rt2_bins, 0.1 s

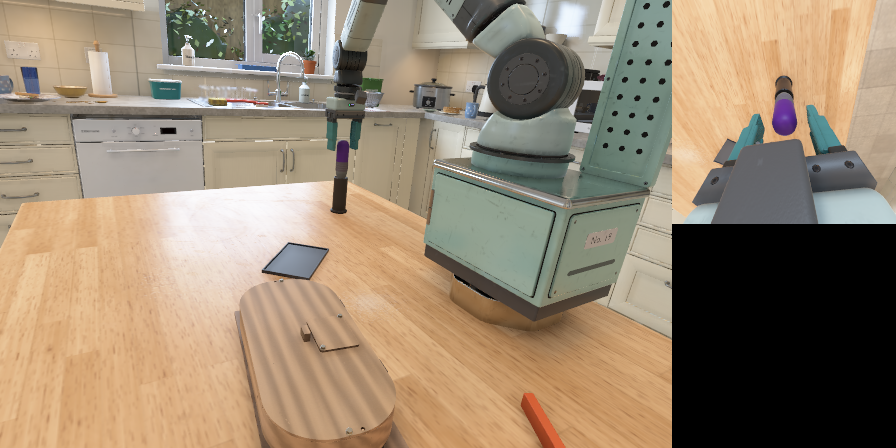R 41 -544 189, 0 -1 -100, -100 -7 0, 62. Camera 606 414 370, -47 -81 -35, -87 48 7

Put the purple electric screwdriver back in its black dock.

0 129 128 137 128 128 128 86
